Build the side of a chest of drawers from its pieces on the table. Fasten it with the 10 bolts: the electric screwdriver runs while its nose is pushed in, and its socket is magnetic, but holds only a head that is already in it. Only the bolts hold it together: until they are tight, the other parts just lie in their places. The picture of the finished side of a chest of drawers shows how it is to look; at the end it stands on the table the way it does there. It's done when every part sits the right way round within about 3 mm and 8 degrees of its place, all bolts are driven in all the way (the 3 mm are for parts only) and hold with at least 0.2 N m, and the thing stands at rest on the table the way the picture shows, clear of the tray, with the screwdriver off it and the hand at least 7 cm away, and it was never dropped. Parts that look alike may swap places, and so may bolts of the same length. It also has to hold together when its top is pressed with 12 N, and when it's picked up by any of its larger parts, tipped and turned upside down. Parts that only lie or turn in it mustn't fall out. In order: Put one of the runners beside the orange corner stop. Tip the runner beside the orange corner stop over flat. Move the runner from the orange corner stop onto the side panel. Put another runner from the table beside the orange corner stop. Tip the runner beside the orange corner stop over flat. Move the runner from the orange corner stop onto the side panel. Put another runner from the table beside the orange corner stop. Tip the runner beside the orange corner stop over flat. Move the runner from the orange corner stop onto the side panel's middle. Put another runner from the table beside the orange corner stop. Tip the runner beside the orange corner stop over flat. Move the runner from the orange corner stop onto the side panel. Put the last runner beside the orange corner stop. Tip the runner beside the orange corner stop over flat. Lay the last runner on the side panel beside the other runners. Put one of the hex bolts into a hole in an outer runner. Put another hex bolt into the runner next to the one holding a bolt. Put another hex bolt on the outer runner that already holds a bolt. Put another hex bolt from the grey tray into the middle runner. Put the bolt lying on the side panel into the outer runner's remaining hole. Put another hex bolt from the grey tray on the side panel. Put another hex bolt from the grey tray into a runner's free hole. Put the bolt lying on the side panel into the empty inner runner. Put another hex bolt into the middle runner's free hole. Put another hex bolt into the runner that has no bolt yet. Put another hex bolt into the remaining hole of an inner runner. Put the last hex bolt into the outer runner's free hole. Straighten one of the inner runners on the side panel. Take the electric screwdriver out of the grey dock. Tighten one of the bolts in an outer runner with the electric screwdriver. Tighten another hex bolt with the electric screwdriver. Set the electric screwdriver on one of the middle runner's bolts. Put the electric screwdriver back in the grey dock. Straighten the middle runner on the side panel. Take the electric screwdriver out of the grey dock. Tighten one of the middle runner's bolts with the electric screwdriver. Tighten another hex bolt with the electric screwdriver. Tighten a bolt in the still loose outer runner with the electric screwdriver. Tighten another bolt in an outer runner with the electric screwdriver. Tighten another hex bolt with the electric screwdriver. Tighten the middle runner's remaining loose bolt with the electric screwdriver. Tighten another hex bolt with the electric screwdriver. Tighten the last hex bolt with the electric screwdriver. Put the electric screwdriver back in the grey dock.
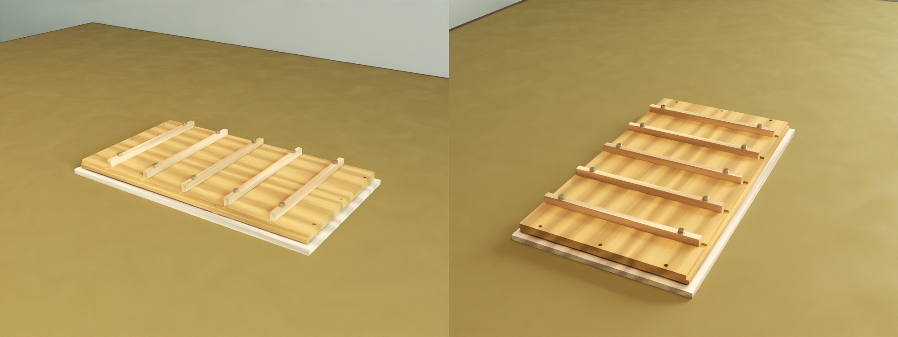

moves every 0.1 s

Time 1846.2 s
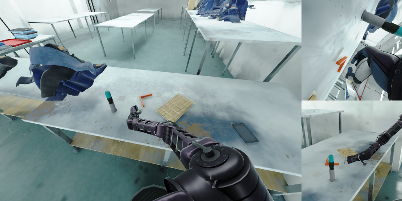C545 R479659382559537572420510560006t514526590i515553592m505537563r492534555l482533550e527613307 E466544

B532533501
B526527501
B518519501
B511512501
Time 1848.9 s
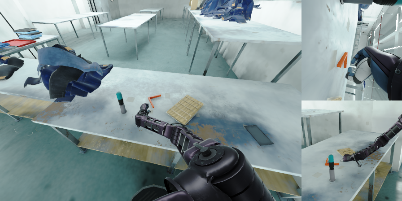C545 R498658384562560551446485583006t514526590i515553592m505537563r492534555l482533550e536615305 E466544

R527499502501513513500
R527498503501513514500
R529498503501513514500
R529498502500513513500
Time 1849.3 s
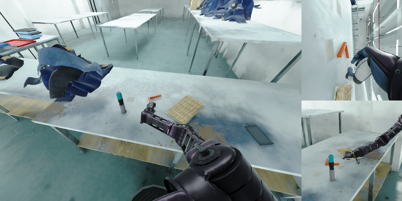C545 R509658385557572540467475591006t514526590i515553592m505537563r492534555l482533550e543616303 E466544

R528499503500513513500e515497500
R528499504500513514500
R527499504501513513500
R527499503501513513500
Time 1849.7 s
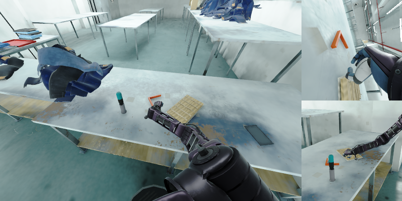C545 R521658387548582530490471595006t514526590i515553592m505537563r492534555l482533550e549615303 E466544

R526499503500513513500
R526498503500513514500
R527499502500513514500
R527500502500513513500
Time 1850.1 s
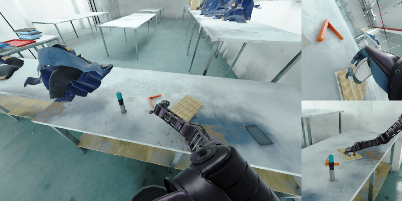C545 R530659388537590523511471595006t514526590i515553592m505537563r492534555l482533550e553614301 E466544

R528500502500513513500
R527500503501513513500
R526500502501513514500
R526499501500513514500
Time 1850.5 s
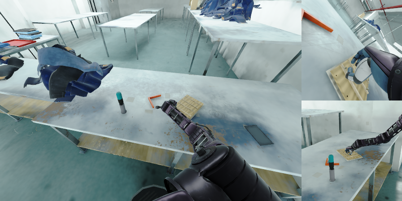C545 R543659389520596517537476590006t514526590i515553592m505537563r492534555l482533550e558613300 E466544

R526498501500513513500
R526498501500513513500e510494500
R527498502501514513500
R528498503501513513500
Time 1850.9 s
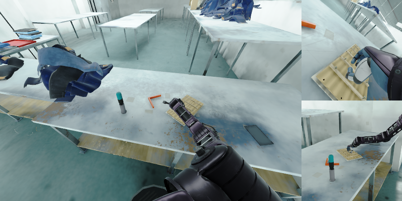C545 R554659390504599515558485580006t514526590i515553592m505537563r492534555l482533550e562611300 E466544

R526500502500512513500
R524501500500512512500
R520504499500510510500
R516505499500507507500
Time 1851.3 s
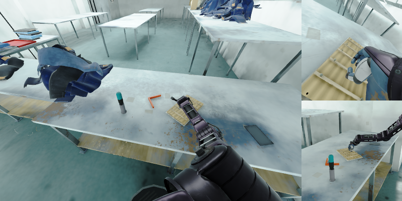C545 R564660391489598515572497569006t514526590i515553592m505537563r492534555l482533550e564610300 E466544

R510506500501505505500
R505505499501503503500
R502503499
hold
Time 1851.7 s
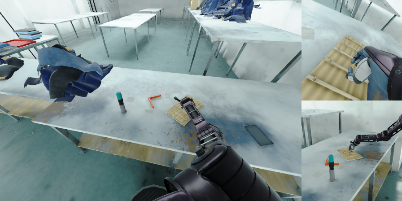C545 R567662391485597517575500566006t514526590i515553592m505537563r492534555l482533550e564610300 E466544

hold
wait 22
R500503499
R500508498
R500512498
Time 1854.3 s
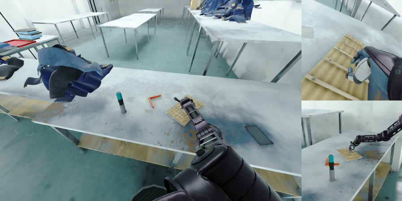C545 R567664391485597517575500566006t514526590i515553592m505537563r492534555l482533550e563610300 E466544

R499514499
R499514499
R500512499
R501509499
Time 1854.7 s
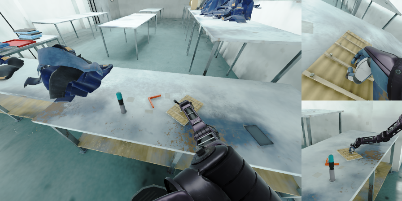C545 R567670390485597517575500566006t514526590i515553592m505537563r492534555l482533550e561611301 E466544

R500506499
R500503499
R500501499500501500500
hold
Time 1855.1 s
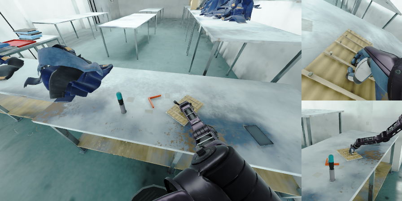C545 R568672391485597517576500566006t514526590i515553592m505537563r492534555l482533550e560611301 E466544

R499500499
hold
Rt500506500i500495500
hold
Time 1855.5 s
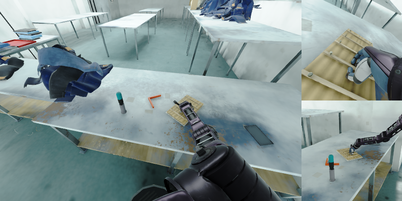C545 R568672390485597517576500565004t514527590i515552592m505537562r492534556l482533550e560611301 E466544

Ri500495500
Rt500498500i501495500
Ri500495500
R499500500t500499500i500499500
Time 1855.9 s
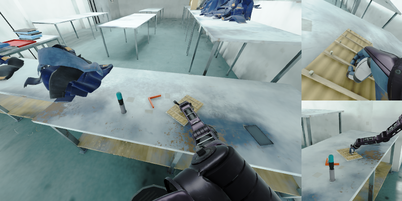C545 R568672390485597517576500565000t514529590i516545592m505537563r492534556l482533550e560611301 E466544

R497500501t500503499i500499499m500500499r500500499l500500499
Ri500499499m500500497r500500497l500500498
hold
Rm500500497r499500498l501500498
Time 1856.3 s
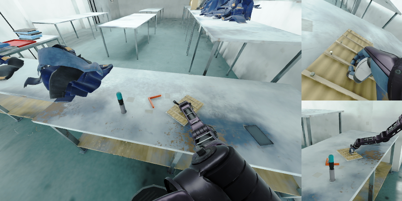C545 R567672391485597517576500565000t514530590i516545591m505537561r492534554l482533548e559611302 E466544

Rr499500498l501501498
Rm500500498
hold
Rt500501500i500499500m499500500
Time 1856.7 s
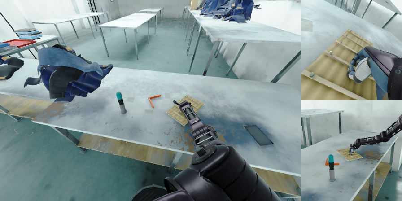C545 R567672391485597517576500565000t514531590i516544591m506537558r491534551l482534546e559611302 E466544

Rt500498500i500504500m500500501r500500501l500499501
Rt500496500i499506500
Ri499506500m500500501r500500501
Rm500500501r500500501l500500501
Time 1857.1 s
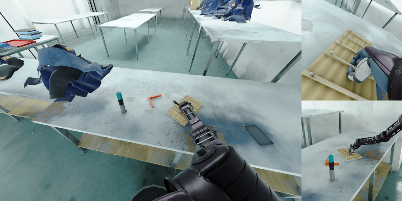C545 R567672391485597517576500565003t514528589i515549591m505537559r491534552l482533547e559611302 E466544

Rm500500501
R499497499t500500501m500500501r500500501
R499493500m500500501
R500487500m500500501r500500501l500500501
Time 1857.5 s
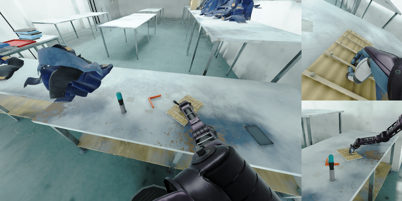C545 R567671391485597517576500565004t514527590i515551591m505537560r491534553l482533548e560611302 E466544

R499483500i500501500m500500502r500500502
R499479499l500500502
R500476499
R500478498e512494499
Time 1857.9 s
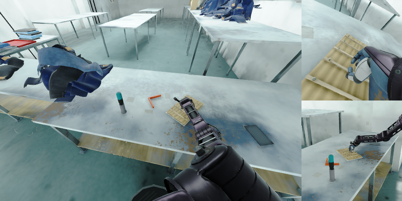C545 R567663391485597517576500565004t514527590i515552591m505537562r491534555l482533550e563610300 E466544

R500482498
R500488499
hold
hold
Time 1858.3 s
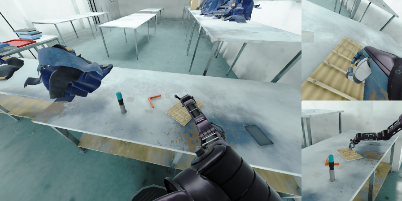C545 R567658391485597517576500565005t514527590i515552591m505537562r491534555l482533550e566609300 E466544

hold
hold
hold
hold
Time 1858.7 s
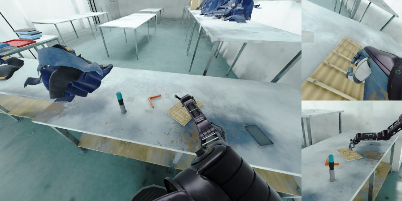C545 R567658391485597517576500565005t514527590i515552591m505537562r491534555l482533550e566609300 E466544

hold
hold
hold
hold
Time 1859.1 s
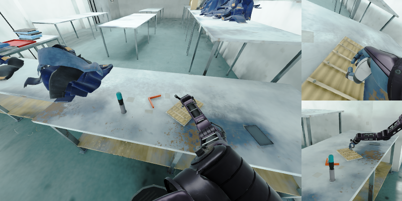C545 R567658391485597517576500565005t514527590i515552591m505537562r491534555l482533550e566609300 E466544

hold
hold
hold
hold
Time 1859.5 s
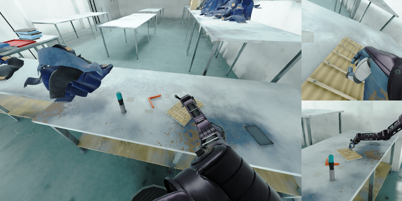C545 R567658391485597517576500565005t514527590i515552591m505537562r491534555l482533550e566609300 E466544

hold
hold
hold
hold
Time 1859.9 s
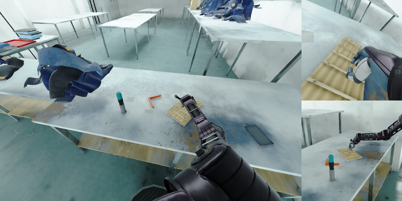C545 R567658391485597517576500565005t514527590i515552591m505537562r491534555l482533550e566609300 E466544

hold
hold
hold
hold
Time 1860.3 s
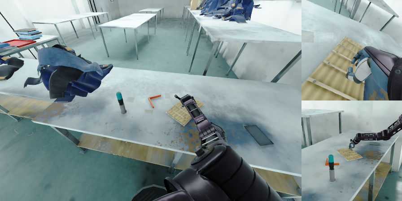C545 R567658391485597517576500565005t514527590i515552591m505537562r491534555l482533550e566609300 E466544

hold
hold
hold
hold
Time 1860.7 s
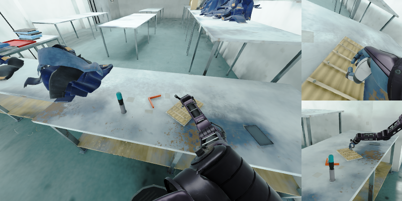C545 R567658391485597517576500565005t514527590i515552591m505537562r491534555l482533550e566609300 E466544

hold
hold
hold
hold
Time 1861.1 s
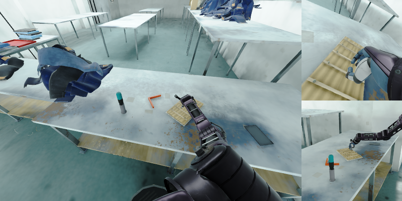C545 R567658391485597517576500565005t514527590i515552591m505537562r491534555l482533550e566609300 E466544

hold
hold
hold
hold
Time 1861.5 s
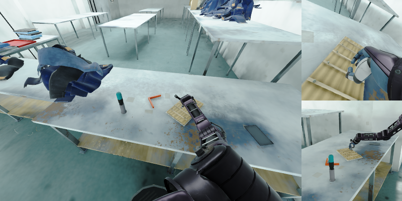C545 R567658391485597517576500565005t514527590i515552591m505537562r491534555l482533550e566609300 E466544

hold
hold
hold
hold
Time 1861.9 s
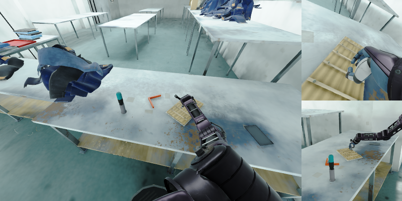C545 R567658391485597517576500565005t514527590i515552591m505537562r491534555l482533550e566609300 E466544

hold
hold
hold
hold
